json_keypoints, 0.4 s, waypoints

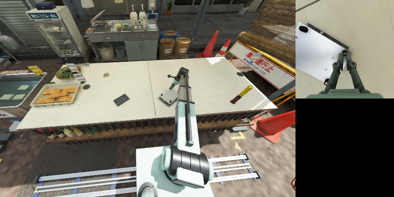R 760 -169 69, 10 27 -96, 94 -34 0, 8. Base. Head -5 52. Camera 29 163 852, 61 -6 -79, -9 -100 0
{"arm": {"points": [747.4, -202.1, 183.8, 746.6, -164.7, 68.9, 772.7, -174.2, 69.0]}, "base": [0.0, 0.0, 0.000], "head": [-0.094, 0.915]}

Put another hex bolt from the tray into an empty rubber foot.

{"arm": {"points": [747.4, -202.1, 183.8, 740.5, -162.5, 68.9, 778.8, -176.5, 69.0]}, "base": [0.0, 0.2, 0.000]}
